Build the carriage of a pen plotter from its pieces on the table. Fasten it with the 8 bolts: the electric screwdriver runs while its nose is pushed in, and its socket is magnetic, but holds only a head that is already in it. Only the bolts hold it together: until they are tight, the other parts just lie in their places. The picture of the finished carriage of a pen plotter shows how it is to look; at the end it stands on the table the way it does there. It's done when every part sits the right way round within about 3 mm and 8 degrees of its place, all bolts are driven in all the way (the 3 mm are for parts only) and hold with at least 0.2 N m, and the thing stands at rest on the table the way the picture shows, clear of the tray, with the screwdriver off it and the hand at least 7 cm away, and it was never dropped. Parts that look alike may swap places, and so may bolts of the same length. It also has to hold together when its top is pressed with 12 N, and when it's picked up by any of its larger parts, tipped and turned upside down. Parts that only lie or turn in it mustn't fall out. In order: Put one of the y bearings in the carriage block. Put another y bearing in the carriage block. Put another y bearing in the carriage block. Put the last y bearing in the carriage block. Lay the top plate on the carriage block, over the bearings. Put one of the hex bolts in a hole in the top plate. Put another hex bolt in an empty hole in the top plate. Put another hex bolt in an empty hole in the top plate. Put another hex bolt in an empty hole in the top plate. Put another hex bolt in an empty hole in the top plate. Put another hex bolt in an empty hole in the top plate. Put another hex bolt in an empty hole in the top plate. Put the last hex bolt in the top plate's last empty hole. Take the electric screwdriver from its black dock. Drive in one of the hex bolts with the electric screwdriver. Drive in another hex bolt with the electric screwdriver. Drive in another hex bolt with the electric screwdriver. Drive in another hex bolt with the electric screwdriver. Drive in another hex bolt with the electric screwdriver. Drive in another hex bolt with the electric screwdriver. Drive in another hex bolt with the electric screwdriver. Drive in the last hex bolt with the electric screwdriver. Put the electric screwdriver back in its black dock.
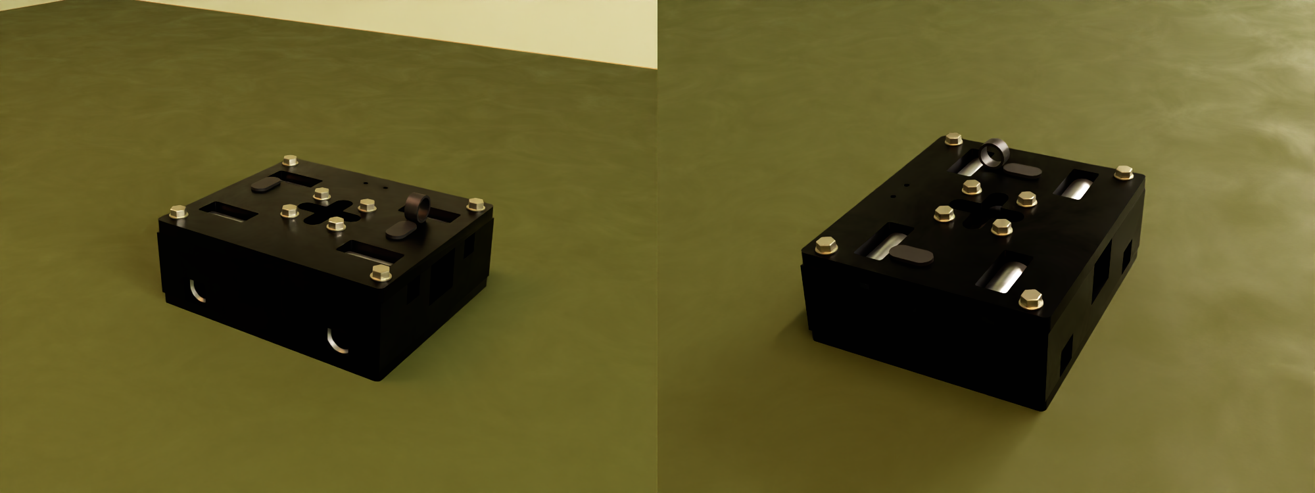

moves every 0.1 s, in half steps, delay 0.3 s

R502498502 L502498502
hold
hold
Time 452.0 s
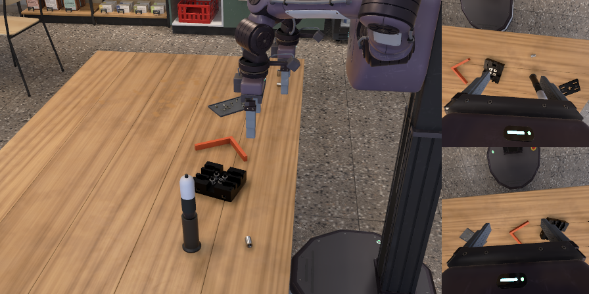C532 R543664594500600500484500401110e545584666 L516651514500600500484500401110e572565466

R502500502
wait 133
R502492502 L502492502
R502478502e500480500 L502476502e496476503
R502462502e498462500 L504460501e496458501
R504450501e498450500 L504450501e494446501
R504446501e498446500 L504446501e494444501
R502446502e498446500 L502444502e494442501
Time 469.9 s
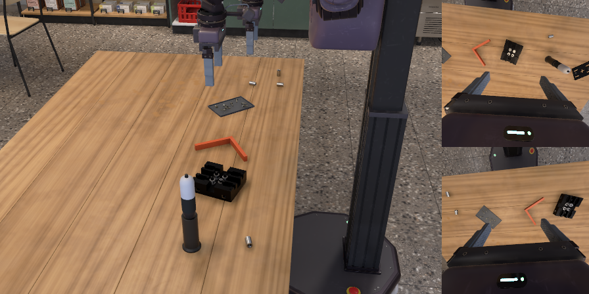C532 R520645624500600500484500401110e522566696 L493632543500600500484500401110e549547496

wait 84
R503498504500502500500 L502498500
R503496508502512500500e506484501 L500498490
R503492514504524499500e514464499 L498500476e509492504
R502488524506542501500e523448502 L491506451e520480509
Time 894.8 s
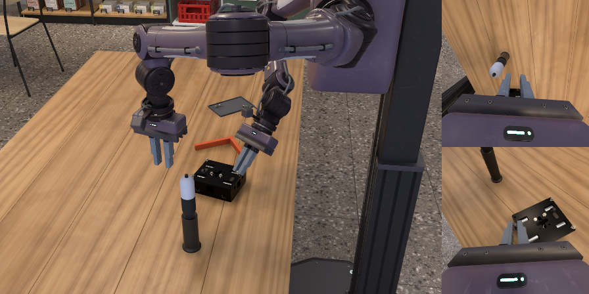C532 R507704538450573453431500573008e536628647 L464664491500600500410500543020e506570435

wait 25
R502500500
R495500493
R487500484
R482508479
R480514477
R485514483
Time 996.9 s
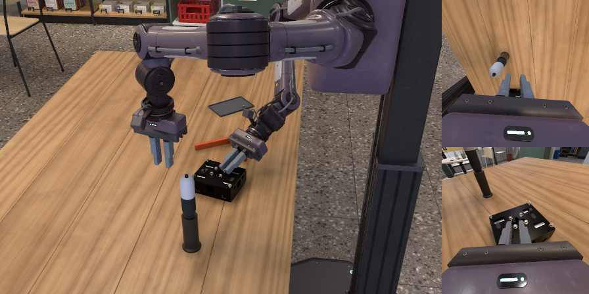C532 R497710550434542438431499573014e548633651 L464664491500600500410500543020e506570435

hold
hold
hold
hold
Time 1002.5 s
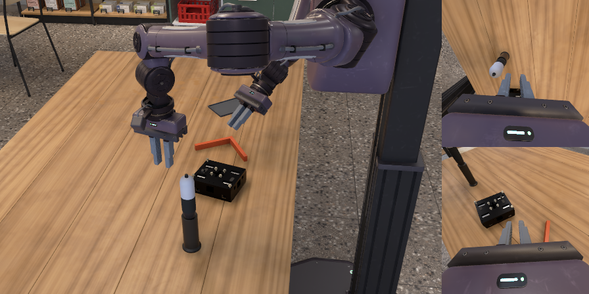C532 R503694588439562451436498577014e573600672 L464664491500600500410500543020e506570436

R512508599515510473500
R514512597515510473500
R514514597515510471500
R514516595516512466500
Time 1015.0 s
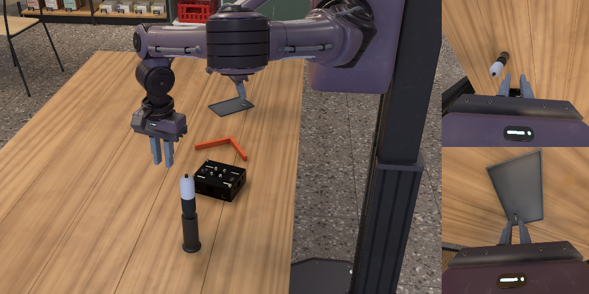C532 R514713673524597509465500594014e555599669 L464664491500600500410500543020e506570435

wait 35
R502504500
R502512500500498500503
R504524499
R504532499500496500500
R502532500500496500496
R502526500
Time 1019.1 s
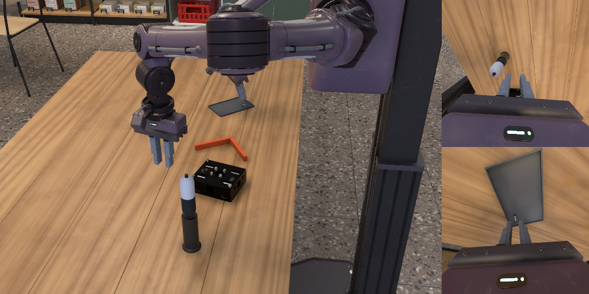C532 R514714673524597509464500593014e554600669 L464664491500600500410500543020e506570435

R502516500
R502506498500500500506
hold
R504500497500500500487
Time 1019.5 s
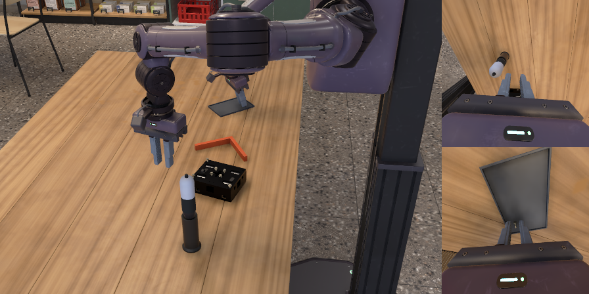C532 R515721673524597510462500593017e552603667 L464664491500600500410500543020e506570435

hold
hold
R502500500
hold
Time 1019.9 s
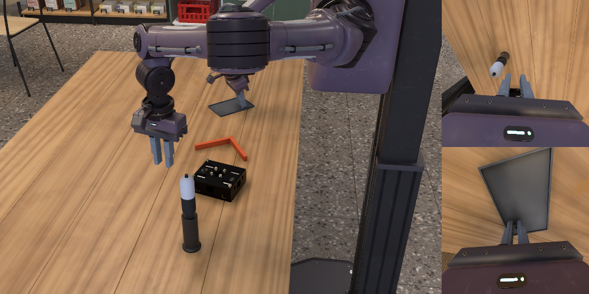C532 R515722673524596510462500593009e551604667 L464664491500600500410500543020e506570435

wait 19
R502498500
R502494500
R501482496498500502500
R499468486495498507500
R497458472492496512500
R493452450488494514500
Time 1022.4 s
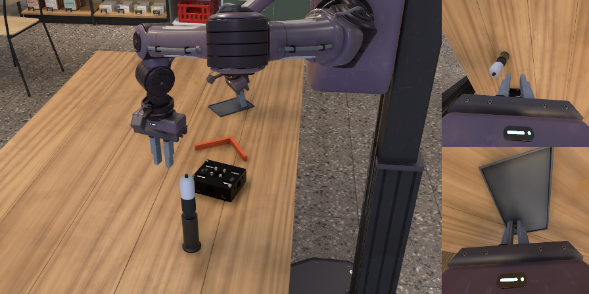C532 R515722673524597509462501592008e551603667 L464664491500600500410500543020e506570435

R491452430485494517500
R491458416485492519500
R493464410486492521500
R495470405485492519500
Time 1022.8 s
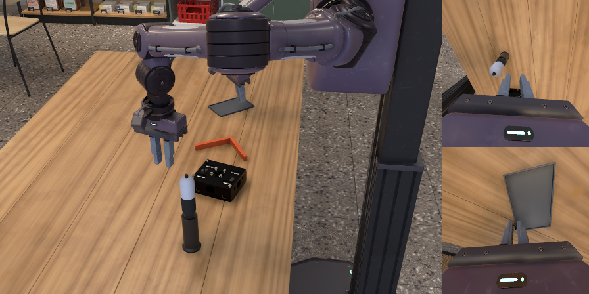C532 R513712665515599503459503591008e560598670 L464664491500600500410500543020e507570435

R496476403485492519500
R498480401486492521500
R497480399486494521500
R500480400487494519500
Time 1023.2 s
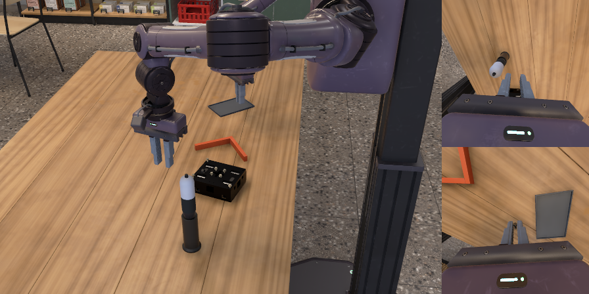C532 R511705645500600493452506588008e569595672 L464664491500600500410500543020e506570435

R502484402487492519500
R506488401486492521500
R510490402486492521500
R515492404486494521500
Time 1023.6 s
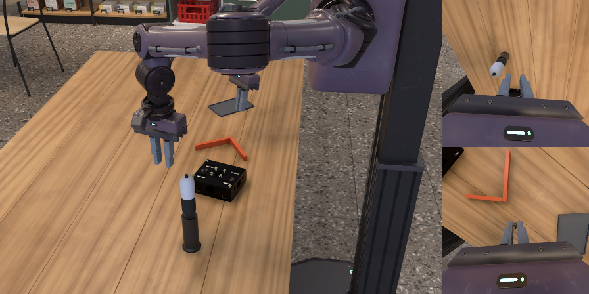C532 R511701623486597483447507584008e573595673 L464664491500600500410500543020e506570435

R515494404486494521500e486512499
R515496404488492521500
R513496404488492521500
R516500401486494521500
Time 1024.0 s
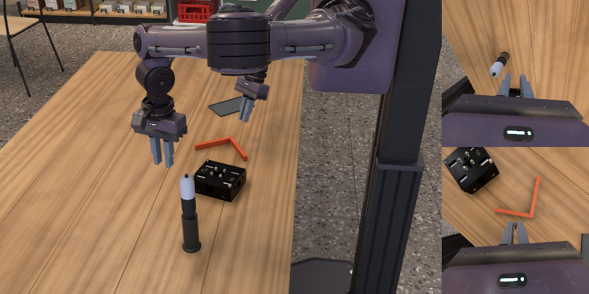C532 R513699601472592472441507581008e574596672 L464664491500600500410500543020e506570435

R517504403486494523500
R515508406488494523500
R511514415490494520500
R507518428493494516500
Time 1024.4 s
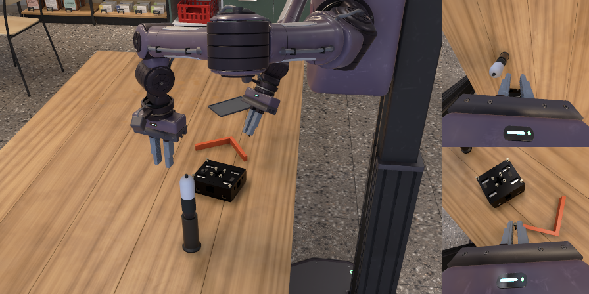C532 R515699580460583461436505577008e568602671 L464664491500600500410500543020e507571435

R502520447496496511500
R500516467497496507500
R501510486499498504500
R501504496
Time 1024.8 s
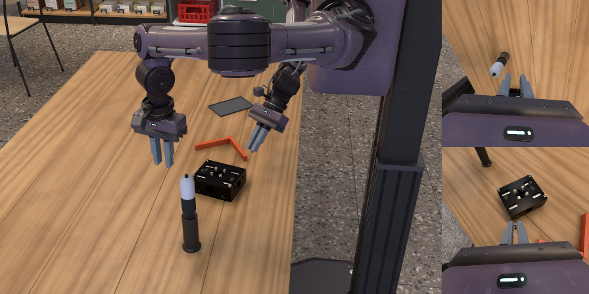C532 R517702562452575454432501574008e559616665 L464664491500600500410500543020e507571435

hold
hold
hold
hold
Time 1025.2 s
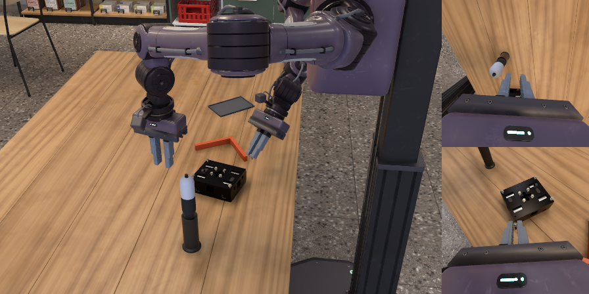C532 R517704559450573453432500573008e556621662 L464664491500600500410500543020e507571435

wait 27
R497500496
R490502488
R480506481
R476510478
R480514479
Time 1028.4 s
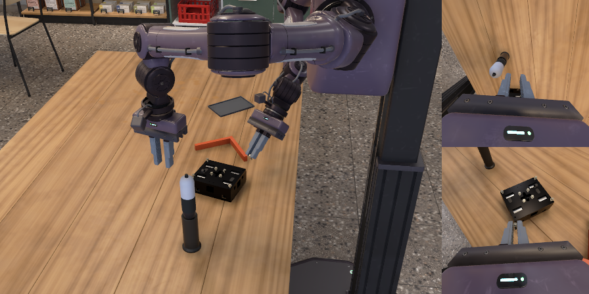C532 R516705558450573453432500573008e556621662 L464664491500600500410500543020e507571435

R487512484
R494510491
R501508496
R504508499
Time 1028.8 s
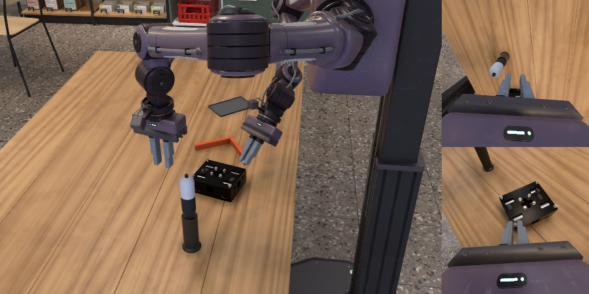C532 R511707554450573453432500573008e551625659 L464664491500600500410500543020e507571435

R504506499
R502504498
hold
R502504498
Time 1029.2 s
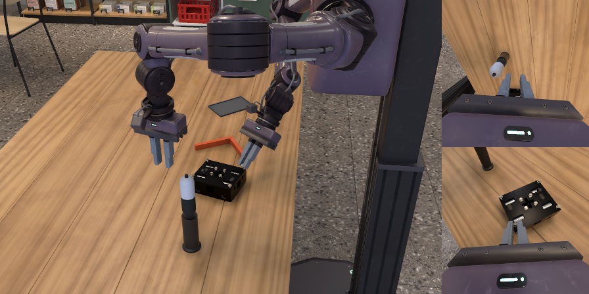C532 R510709553450573453432500573008e550626657 L464664491500600500410500543020e507571435

R500504498
R500504498498500500500
R502502498493500507500
R502500498486500515500
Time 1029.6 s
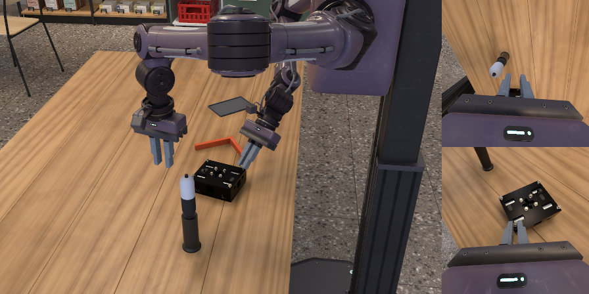C532 R510709552450573453432500573008e550627657 L464664491500600500410500543020e507571435

R502500498481500520500
R502500500480498522500
R504498499478498522500
R504498501479500520500
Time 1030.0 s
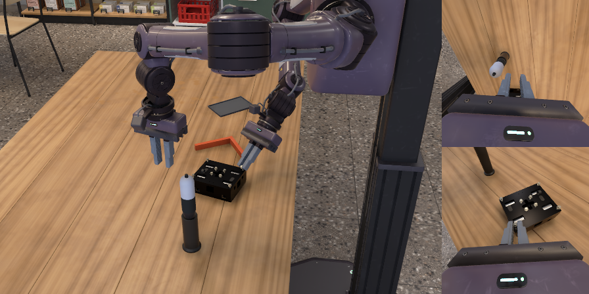C532 R510710552445565448432500573008e551628656 L464664491500600500410500543020e507571435

R504498501483502517500
R504500501490500512500
R506500501495500507500
R504502501
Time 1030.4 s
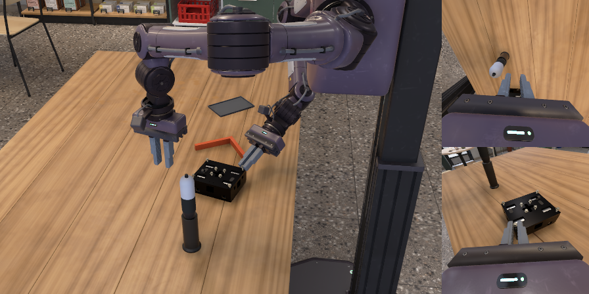C532 R510710553436547439431500573008e555632656 L464664491500600500410500543020e507571435

hold
hold
hold
hold
